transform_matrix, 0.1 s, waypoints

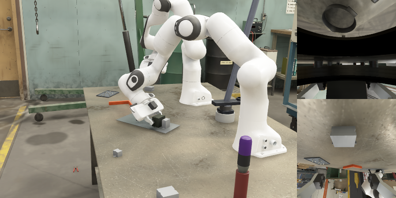R 246 -682 870, 41 42 -81, -72 70 0, 80. L 385 22 794, -51 59 -63, -76 -65 0, 70. Camera 793 1524 1346, -23 -93 -27, -97 23 1
right matrix: -0.566 -0.716 0.407 0.246 -0.578 0.698 0.423 -0.682 -0.587 0.004 -0.810 0.870; gripper: 0.080
left matrix: 0.410 -0.756 -0.509 0.385 -0.479 -0.654 0.585 0.022 -0.776 0.004 -0.631 0.794; gripper: 0.070

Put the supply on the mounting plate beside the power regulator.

right matrix: -0.574 -0.710 0.408 0.247 -0.576 0.704 0.416 -0.681 -0.582 0.003 -0.813 0.870
left matrix: 0.411 -0.757 -0.508 0.391 -0.481 -0.654 0.584 0.017 -0.774 0.004 -0.633 0.822; gripper: 0.080
